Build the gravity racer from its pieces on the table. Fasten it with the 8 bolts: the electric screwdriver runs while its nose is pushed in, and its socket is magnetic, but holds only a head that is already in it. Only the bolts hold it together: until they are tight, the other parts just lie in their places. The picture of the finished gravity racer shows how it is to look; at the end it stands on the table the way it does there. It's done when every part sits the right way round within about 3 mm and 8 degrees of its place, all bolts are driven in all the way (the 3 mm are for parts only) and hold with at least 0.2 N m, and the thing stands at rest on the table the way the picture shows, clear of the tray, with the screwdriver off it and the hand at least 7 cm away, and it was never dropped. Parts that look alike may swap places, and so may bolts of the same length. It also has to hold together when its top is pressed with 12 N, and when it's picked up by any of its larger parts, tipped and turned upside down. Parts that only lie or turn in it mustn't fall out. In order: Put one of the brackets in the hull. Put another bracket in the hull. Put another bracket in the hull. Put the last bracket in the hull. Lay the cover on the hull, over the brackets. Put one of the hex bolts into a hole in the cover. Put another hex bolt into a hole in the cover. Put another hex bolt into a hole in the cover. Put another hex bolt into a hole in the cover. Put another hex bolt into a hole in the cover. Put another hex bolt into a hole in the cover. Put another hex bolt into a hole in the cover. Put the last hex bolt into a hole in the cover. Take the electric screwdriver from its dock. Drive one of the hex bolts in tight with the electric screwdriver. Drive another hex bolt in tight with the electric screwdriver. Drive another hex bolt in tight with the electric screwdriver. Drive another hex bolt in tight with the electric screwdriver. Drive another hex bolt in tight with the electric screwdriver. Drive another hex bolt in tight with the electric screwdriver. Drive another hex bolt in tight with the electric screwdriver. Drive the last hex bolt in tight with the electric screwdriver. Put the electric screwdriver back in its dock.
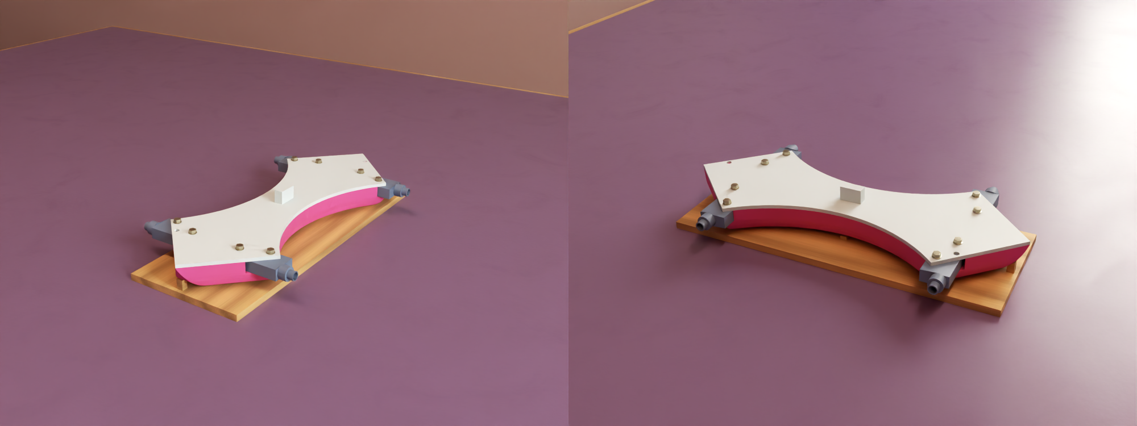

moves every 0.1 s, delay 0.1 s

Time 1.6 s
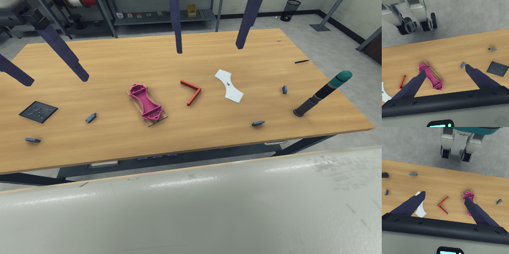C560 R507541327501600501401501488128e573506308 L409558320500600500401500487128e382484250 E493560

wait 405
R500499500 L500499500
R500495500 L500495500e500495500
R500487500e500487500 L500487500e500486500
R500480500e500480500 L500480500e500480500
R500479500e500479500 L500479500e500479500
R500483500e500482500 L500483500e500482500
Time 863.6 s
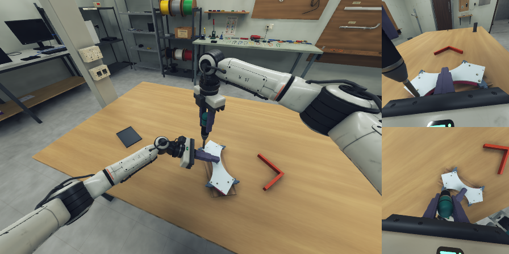C544 R516597351500600500550500413036e571538302 L532630330593536496496499400000e420592277 E500544

hold
hold
R500508501
hold
hold
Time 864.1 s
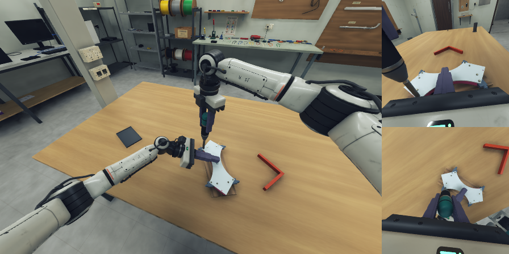C544 R516598351500600500550499413036e571538302 L532630330593536496496499400000e420592277 E500544

R501508500
hold
hold
hold
hold
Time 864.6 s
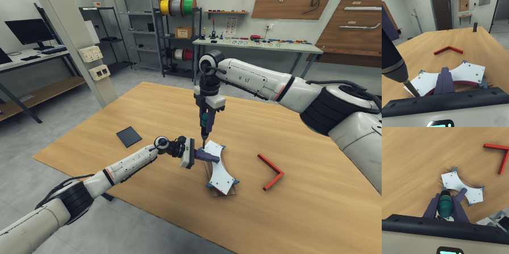C544 R516598351500600500550500413036e571539302 L532630330593536496496499400000e420592277 E500544

hold
hold
R500508501
hold
R501508500
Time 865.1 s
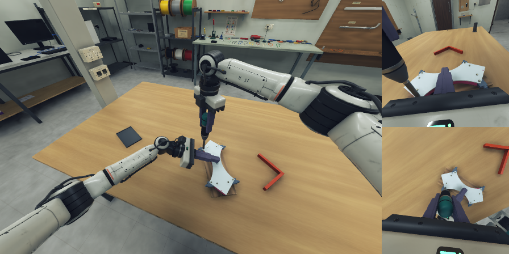C544 R516598351500600500550499413036e571539302 L532630330593536496496499400000e420592277 E500544

R501508500
hold
hold
R500509501
hold
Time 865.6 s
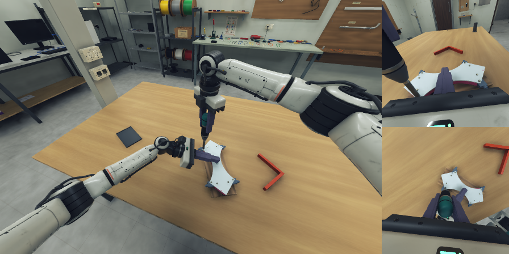C544 R516598351500600500550500413036e571539302 L532630330593536496496499400000e420592277 E500544

hold
hold
hold
hold
hold
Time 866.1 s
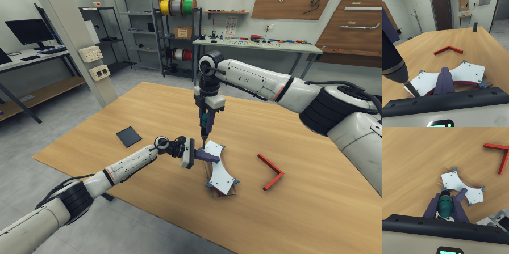C544 R516598351500600500550499413036e571539302 L532630330593536496496499400000e420592277 E500544

hold
R501508500
R501509500
hold
hold
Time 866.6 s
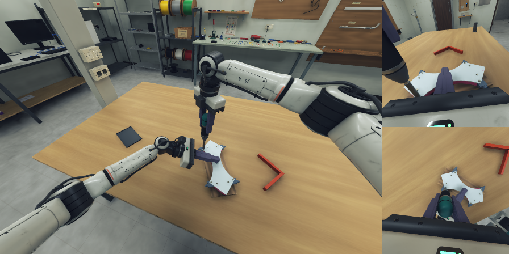C544 R516599351500600500550500413036e572539302 L532630330593536496496499400000e420592278 E500544

hold
hold
R500509501
hold
hold
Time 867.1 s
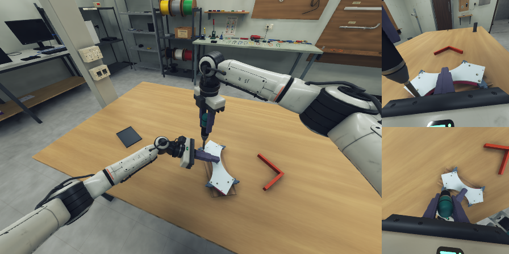C544 R516599351500600500550500413036e571539302 L532630330593536496496499400000e420592278 E500544

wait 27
R501506501
R500502501
R500496501
R500490500
R500488500
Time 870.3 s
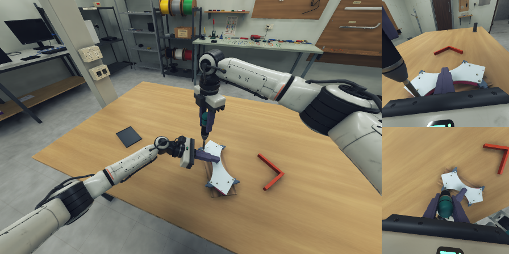C544 R516597350500600499550499413036e571538302 L532629330593536496496499400000e420592277 E500544

R500486501 L498505500
R500492501
hold
R500499500
hold
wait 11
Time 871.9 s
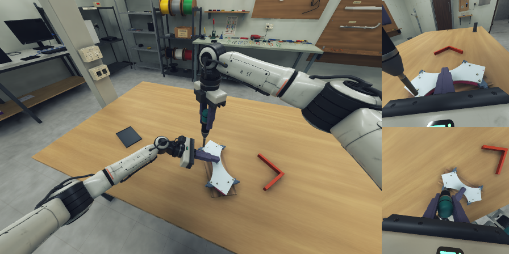C544 R516593350500600500550500413036e571536301 L531629330593536496496499400000e420592277 E500544

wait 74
L499503500
L499498500500500501530
L497488499
L494474498
R501494499 L485468495
R502488497 L474469491
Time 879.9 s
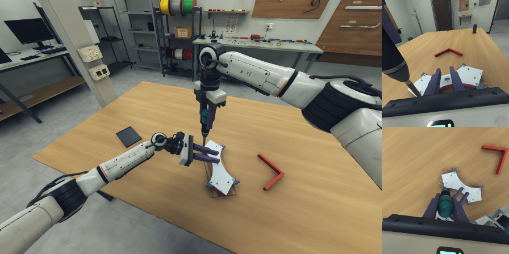C544 R516593350500600499550499413036e571536301 L528620329593537496496499400030e413589278 E500544

R509481493 L465474487
R518476487 L458479483
R529477481 L455484482
R537484476e543491487 L454486482
R542490473e547487481 L453488482e465487474
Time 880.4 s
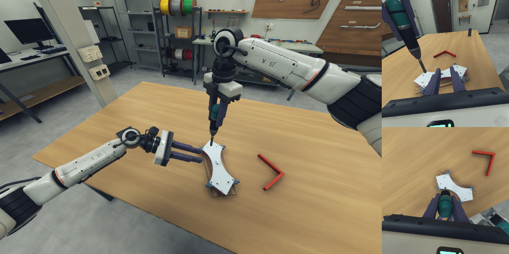C544 R528583342500600500550500413036e586532297 L505609320593537497497499400030e392582267 E500544

R543494471 L452489483
R544495470 L454490483
R544493471 L457488485
R544495470 L465491487
R543496471 L475493492
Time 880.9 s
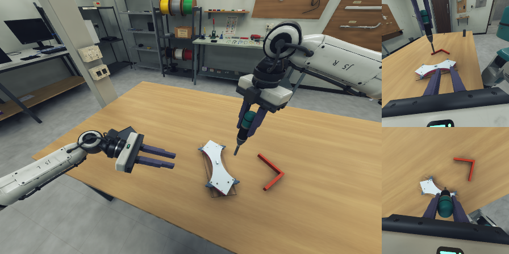C544 R552580326500600500550500413036e611530282 L481603312593537497497499400030e375573253 E500544

R543497471 L486497496
R543496470e532500461
R543495470
R543495471 L500499500
R542495471
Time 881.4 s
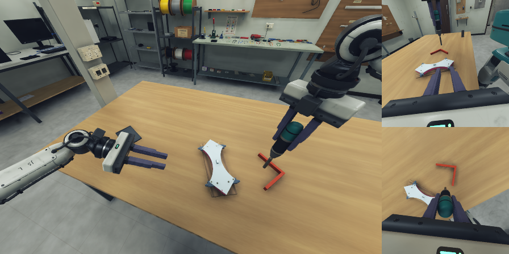C544 R576577309499600500550500413036e628531260 L477601311593537496496499400030e373571251 E500544

R542496470
R543496470e517503451
R545496469
R545497469
R544499471
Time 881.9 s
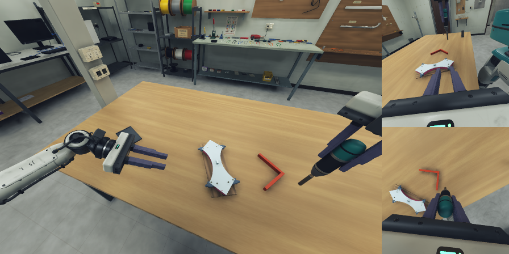C544 R600576292499600500550500413036e636535232 L477602311593537496496499400030e374572251 E500544

R544499472
R544498472
R544497471
R543497470e493496459
R542497470e491487460
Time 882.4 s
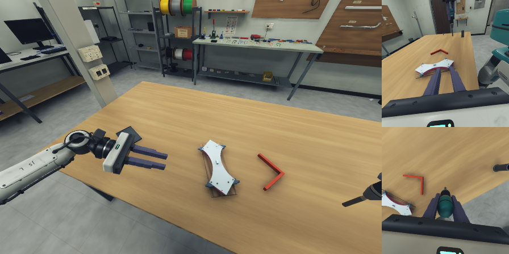C544 R624576276499600499550500413036e634537207 L477601311593537496496499400030e374571251 E500544

R542498471e489481463 Le499501500
R543498472e487479467
R543495473e486477474
R543494472e486472478
R543497471e488477482
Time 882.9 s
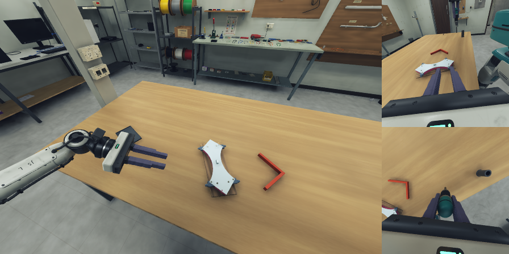C544 R646574261499600499550500413036e629527192 L477601311593537496496499400030e373571251 E500544

R543498470
R543499470
R543498471
R543498471
R542499472e503503505
